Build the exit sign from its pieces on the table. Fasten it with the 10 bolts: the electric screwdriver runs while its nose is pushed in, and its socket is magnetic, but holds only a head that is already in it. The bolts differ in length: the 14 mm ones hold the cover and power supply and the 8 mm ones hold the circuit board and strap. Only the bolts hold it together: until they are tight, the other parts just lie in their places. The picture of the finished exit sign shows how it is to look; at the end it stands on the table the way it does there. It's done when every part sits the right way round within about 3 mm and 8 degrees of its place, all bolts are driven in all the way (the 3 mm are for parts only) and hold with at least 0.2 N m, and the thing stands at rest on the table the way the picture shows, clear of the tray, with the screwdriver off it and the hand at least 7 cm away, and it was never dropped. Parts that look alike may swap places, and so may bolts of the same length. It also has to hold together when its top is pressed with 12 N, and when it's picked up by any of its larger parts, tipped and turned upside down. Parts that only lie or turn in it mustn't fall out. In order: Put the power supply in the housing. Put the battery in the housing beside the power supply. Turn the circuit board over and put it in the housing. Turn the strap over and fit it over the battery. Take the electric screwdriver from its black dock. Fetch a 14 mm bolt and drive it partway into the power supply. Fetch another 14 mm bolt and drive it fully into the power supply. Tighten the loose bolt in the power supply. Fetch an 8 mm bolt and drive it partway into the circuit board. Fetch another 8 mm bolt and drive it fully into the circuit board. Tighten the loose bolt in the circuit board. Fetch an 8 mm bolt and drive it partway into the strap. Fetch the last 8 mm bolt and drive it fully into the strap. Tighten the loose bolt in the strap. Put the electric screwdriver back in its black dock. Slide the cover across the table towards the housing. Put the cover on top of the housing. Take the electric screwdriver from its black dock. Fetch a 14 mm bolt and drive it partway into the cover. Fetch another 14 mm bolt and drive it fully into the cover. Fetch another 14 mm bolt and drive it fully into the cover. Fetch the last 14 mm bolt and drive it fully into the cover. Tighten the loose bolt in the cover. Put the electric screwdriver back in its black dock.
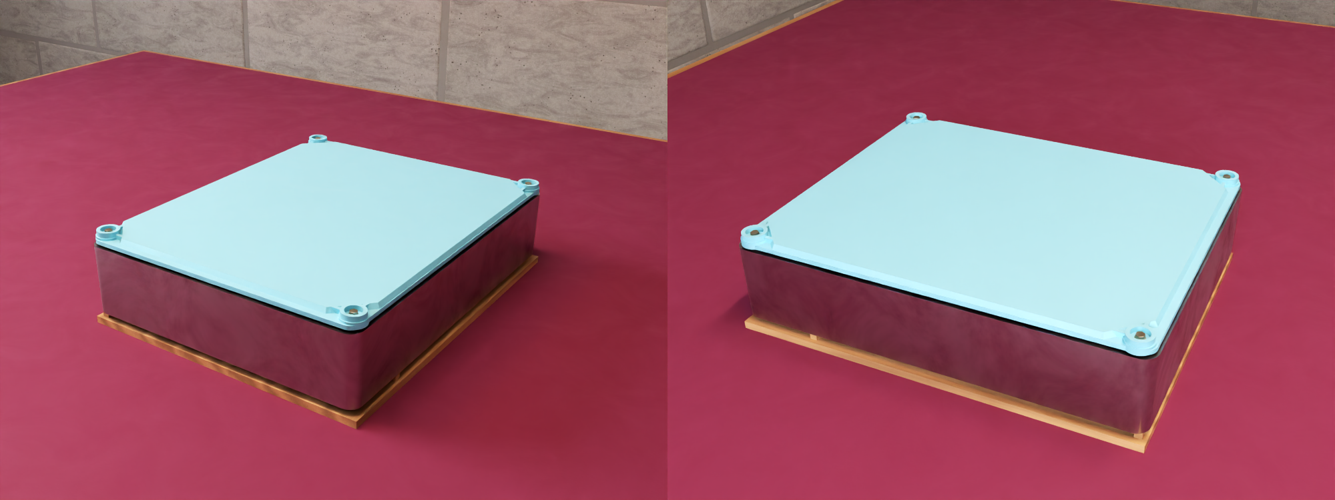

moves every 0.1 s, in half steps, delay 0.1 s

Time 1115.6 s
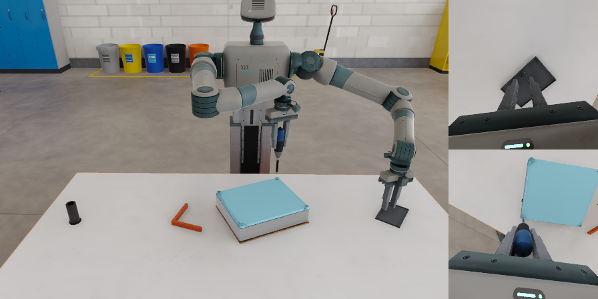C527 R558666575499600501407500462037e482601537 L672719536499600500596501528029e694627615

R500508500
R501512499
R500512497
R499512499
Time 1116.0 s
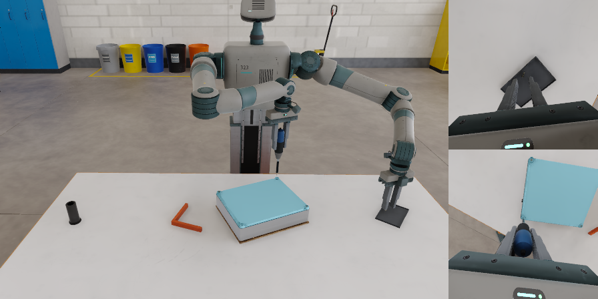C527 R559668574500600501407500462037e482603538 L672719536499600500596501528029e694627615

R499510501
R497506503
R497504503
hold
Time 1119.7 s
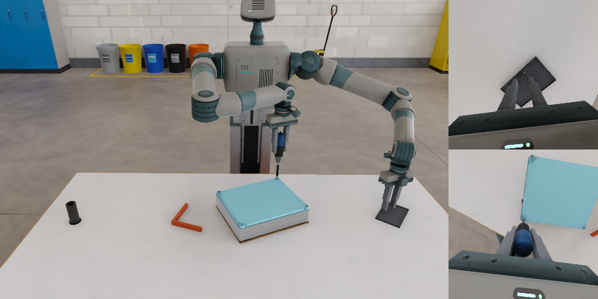C527 R559672574500600502407500462037e482605538 L672719536499600500596501528029e694627615

hold
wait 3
R497498503
R499500501
R499502501
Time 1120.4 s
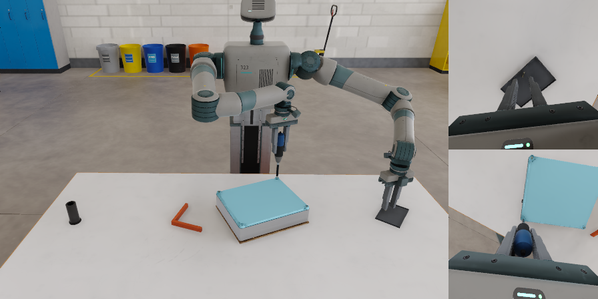C527 R559672574500600502407500462037e482605538 L672719536499600500596501528029e694627615

R499502501
R497502503
R497502503
R497502503
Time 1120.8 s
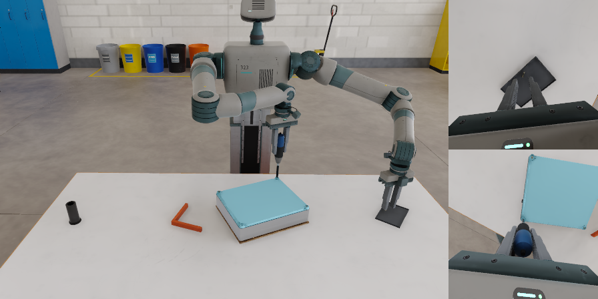C527 R559673574500600502407500462037e482606538 L672719536499600500596501528029e694627615

R499502501
hold
R497500503
hold
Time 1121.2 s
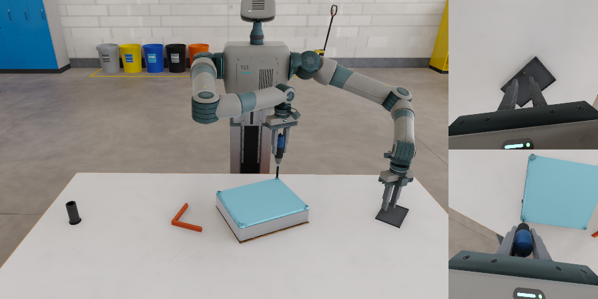C527 R559673574500600502407500462037e482607538 L672719536499600500596501528029e694627615

hold
hold
R499496501
hold
hold
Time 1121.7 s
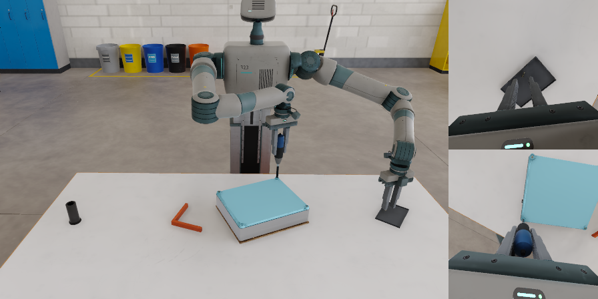C527 R559673574500600501407500462037e482607538 L672719536499600500596501528029e694627615

hold
hold
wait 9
R497500503
R497508503
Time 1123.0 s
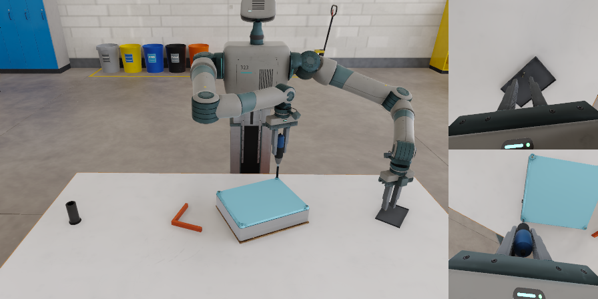C527 R559673574500600502407500462037e482607538 L672719536499600500596501528029e694627615

R496510501
hold
hold
hold
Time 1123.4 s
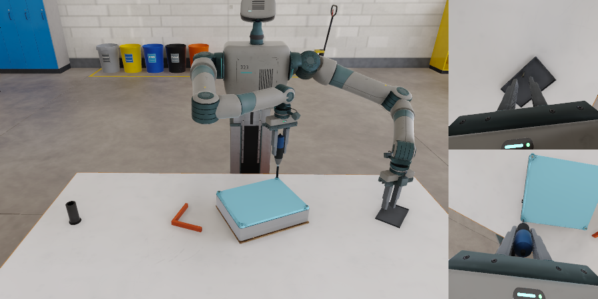C527 R559674574500600501407500462037e482607538 L672719536499600500596501528029e694627615

hold
hold
R497504503
hold
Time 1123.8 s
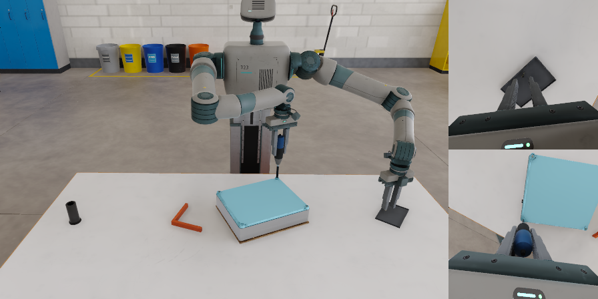C527 R559674574500600502407501462037e482607538 L672719536499600500596501528029e694627615

hold
hold
hold
hold
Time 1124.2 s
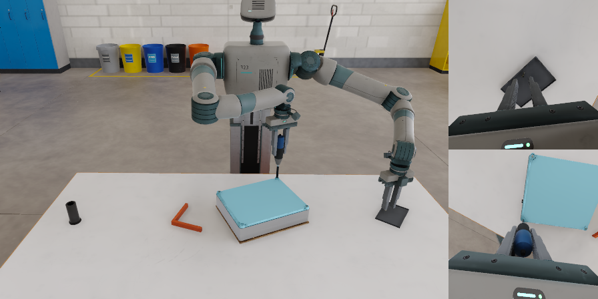C527 R559674574500600501407500462037e482607538 L672719536499600500596501528029e694627615

hold
hold
hold
hold
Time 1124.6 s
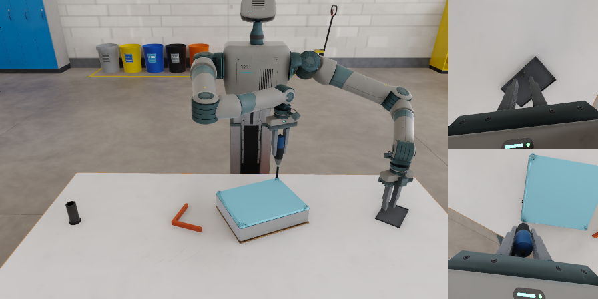C527 R559674574500600501407500462037e482607538 L672719536499600500596501528029e694627615

hold
hold
hold
hold
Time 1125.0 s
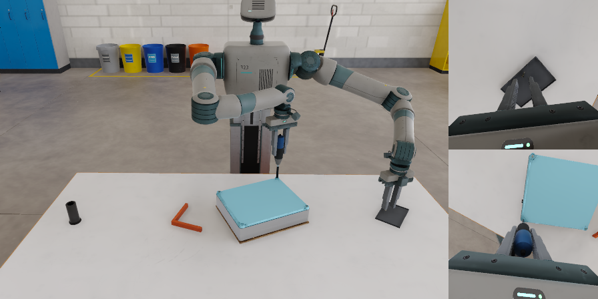C527 R559674574500600502407500462037e482607538 L672719536499600500596501528029e694627615

hold
hold
hold
hold
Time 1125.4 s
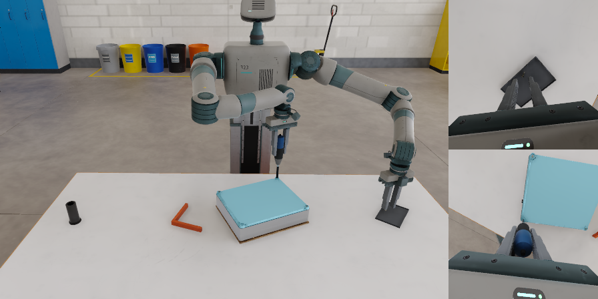C527 R559674574500600501407500462037e482607538 L672719536499600500596501528029e694627615

hold
hold
hold
hold
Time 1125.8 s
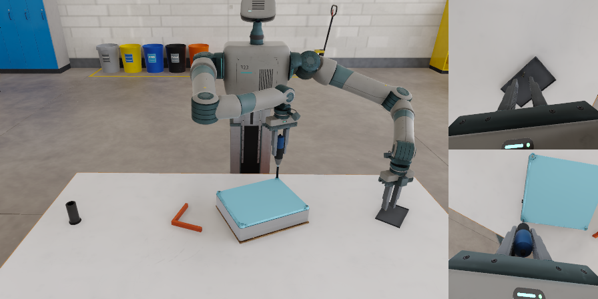C527 R559674574500600502407500462037e482607538 L672719536499600500596501528029e694627615

hold
hold
R497500503
R497498503
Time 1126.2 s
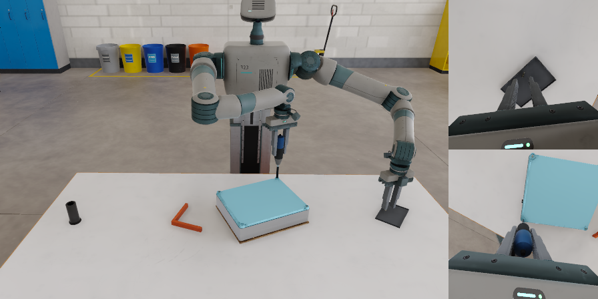C527 R559674574500600502407500462037e482607538 L672719536499600500596501528029e694627615

R497496503
R497496503
hold
hold
